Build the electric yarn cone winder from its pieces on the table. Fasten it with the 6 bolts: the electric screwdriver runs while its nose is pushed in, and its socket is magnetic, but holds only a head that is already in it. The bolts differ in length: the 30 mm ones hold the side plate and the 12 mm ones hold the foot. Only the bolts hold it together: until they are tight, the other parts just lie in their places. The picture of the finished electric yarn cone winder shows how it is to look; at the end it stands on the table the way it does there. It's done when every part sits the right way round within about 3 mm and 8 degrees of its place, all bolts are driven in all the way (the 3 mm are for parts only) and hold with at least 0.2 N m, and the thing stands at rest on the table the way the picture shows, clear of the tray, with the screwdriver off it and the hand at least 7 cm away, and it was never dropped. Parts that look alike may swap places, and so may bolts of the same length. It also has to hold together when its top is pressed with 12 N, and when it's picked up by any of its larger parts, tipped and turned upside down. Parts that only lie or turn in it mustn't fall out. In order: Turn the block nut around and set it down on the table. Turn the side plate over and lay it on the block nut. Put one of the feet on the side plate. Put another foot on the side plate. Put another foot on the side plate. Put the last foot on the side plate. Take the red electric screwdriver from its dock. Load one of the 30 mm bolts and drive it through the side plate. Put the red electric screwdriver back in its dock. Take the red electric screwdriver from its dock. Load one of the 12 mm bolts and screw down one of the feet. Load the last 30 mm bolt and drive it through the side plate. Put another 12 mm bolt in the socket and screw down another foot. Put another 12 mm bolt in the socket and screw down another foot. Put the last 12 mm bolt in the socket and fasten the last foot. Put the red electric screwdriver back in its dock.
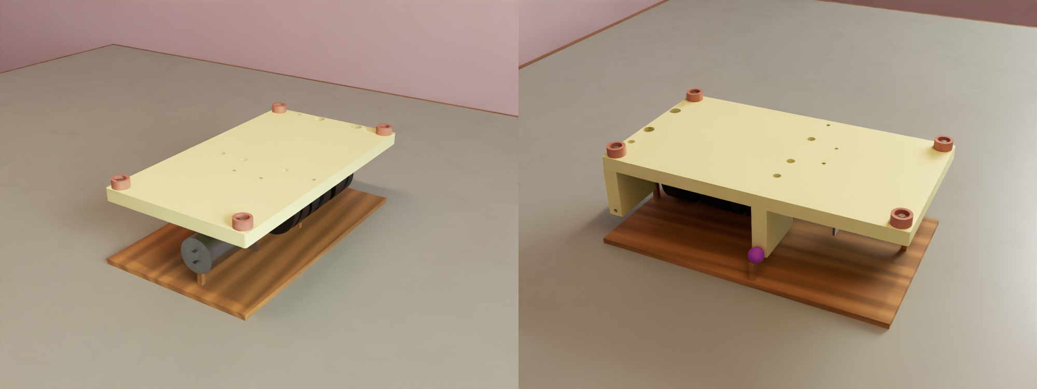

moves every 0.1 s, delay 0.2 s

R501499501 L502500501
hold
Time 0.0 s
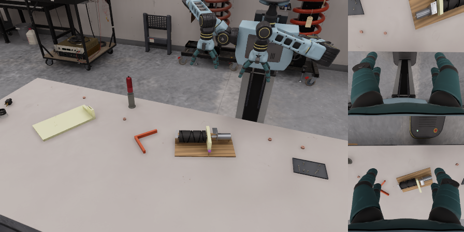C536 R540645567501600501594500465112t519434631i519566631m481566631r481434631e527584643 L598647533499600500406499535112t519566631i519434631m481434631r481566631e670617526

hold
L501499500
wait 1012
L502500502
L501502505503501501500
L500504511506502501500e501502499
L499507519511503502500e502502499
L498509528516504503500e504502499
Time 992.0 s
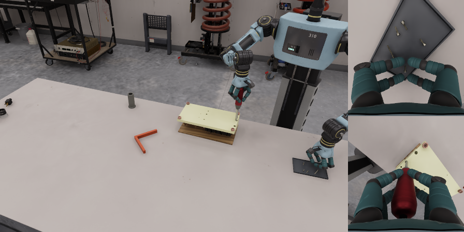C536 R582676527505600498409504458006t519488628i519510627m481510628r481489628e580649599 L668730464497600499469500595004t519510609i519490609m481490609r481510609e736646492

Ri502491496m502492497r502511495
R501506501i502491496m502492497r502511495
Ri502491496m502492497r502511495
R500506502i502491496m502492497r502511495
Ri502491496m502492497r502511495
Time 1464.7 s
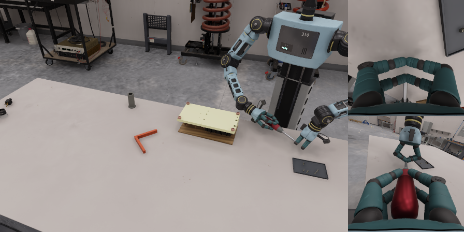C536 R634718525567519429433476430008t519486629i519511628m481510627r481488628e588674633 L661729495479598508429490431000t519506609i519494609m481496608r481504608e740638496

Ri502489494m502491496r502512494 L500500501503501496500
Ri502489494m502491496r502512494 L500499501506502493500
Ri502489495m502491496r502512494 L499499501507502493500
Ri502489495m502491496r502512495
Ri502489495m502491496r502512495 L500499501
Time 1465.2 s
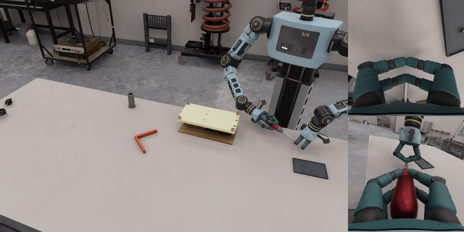C536 R634718525567519429433476430008t519486629i519511628m481510627r481488628e588674633 L661729496484598512428497431000t519506609i519494609m481496608r481504608e738639495

Ri502489495m502491496r502512495
Ri502489495m502491496r502513494
Ri502489495m502491496r502513494
Ri502489495m502491496r502513494
Ri502489495m502491496r502513494
Ri502489495m502491496r502513494
Ri502489495m502491496r502513494
Ri502489495m502491496r502513494
Ri502489495m502491496r502513494
Ri502489495m502491496r502513494
Ri502489495m502491496r502513494
Ri502489495m502491496r502513494
Ri502489495m502491496r502513494
Ri502489495m502491496r502513494
Ri502489495m502491496r502513494
Ri502489495m502491496r502513494
Ri502489495m502491496r502513494
Ri502489495m502491496r502513494
Ri502489495m502491496r502513494
Ri502489495m502491496r502513494
Ri502489495m502491496r502513494
Ri502489495m502491496r502513494
Ri502489495m502491496r502513494
Ri502489495m502491496r502513494
Ri502489495m502491496r502513494 L501500500
Ri502489495m502491496r502513494
Ri502489495m502491496r502513494
Ri502489495m502491496r502513494
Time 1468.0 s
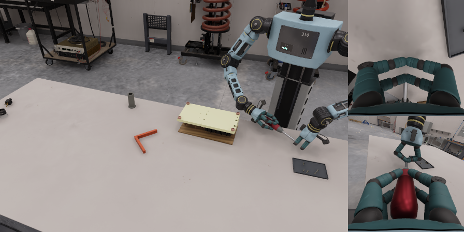C536 R634718525567519429433476430008t519486629i519511628m481510627r481488628e588674633 L661729496486598514427500432000t519506609i519494609m481496608r481504608e737639495

Ri502489495m502491496r502513494
Ri502489495m502491496r502513494
Ri502489495m502491496r502513494
Ri502489495m502491496r502513494
Ri502489495m502491496r502513494
Ri502489495m502491496r502513494
Ri502489495m502491496r502513494
Ri502489495m502491496r502513494
Ri502489495m502491496r502513494
Ri502489495m502491496r502513494
Ri502489495m502491496r502513494
Ri502489495m502491496r502513494
Ri502489495m502491496r502513494
Ri502489495m502491496r502513494
Ri502489495m502491496r502513494
Ri502489495m502491496r502513494
Ri502489495m502491496r502513494
Ri502489495m502491496r502513494
Ri502489495m502491496r502513494
Ri502489495m502491496r502513494
Ri502489495m502492496r502513494
Ri502489495m502492496r502513494
Ri502489495m502491497r502513494
Ri502489495m502491497r502513494
Ri502489495m502491496r502513494
Ri502489495m502491496r502513494
Ri502489495m502491496r502513494
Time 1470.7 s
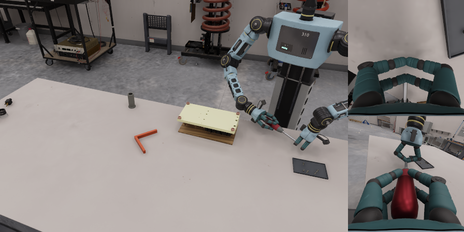C536 R634718525567519429433476430008t519486629i519511628m481510628r481488628e588674633 L662729496486598514427500432000t519506609i519494609m481496608r481504608e737639495

Ri502489495m502491496r502513494
Ri502489495m502491496r502513494
Ri502489495m502491496r502513494
Ri502489495m502491496r502513494
Ri502489495m502491496r502513494
Ri502489495m502491496r502513494
Ri502489495m502491496r502513494
Ri502489495m502491496r502513494
Ri502489495m502491496r502513494
Ri502489495m502491496r502513494
Ri502489495m502491496r502513494
Ri502489495m502491496r502513494
Ri502489495m502491496r502513494
Ri502489495m502491496r502513494
Ri502489495m502491496r502513494
Ri502489495m502491496r502513494
Ri502489495m502491496r502513494 L500499502
Ri502489495m502491496r502513494 L500499502499500501500
Ri502489495m502491496r502513494 L500499503496499504500
Ri502489495m502491496r502513494 L500499503494498506500
Ri502489495m502491496r502513494 L499499503493498507500
Ri502489495m502491496r502513494 L500500502495498506500
Ri502489495m502491496r502513494 L499500502498499503500
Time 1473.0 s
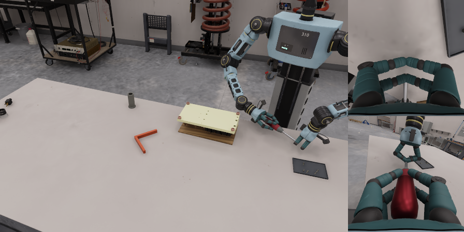C536 R634718525567519429433476430008t519486629i519511628m481510628r481488628e588674633 L661729496482598510428494431000t519506609i519494609m481496608r481504608e739639495

Ri502489495m502491496r501512494 L499499501501500499500
Ri502489495m502491496r501512494 L499498501504502496500
Ri502489495m502491496r501513494 L499498500506502493500
Ri502489495m502491496r501513494 L500499501508503491500
Ri501489495m502491496r501512494 L501499501509503490500
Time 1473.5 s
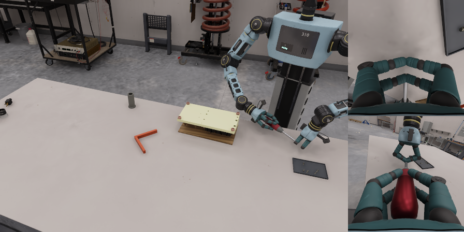C536 R634718525567519429433476430008t519486629i519511628m481510628r481488628e588674633 L661729496481598510428493431000t519506609i519494609m481496608r481504608e738639495

Ri501489495m502491496r501512494 L501499502508503490500
Ri501489495m502491496r501512494 L500499502507502492500
Ri501489495m502491496r501513494
Ri501489495m501491496r501512494
Ri501489495m501491495r501512494 L500499501498500502500
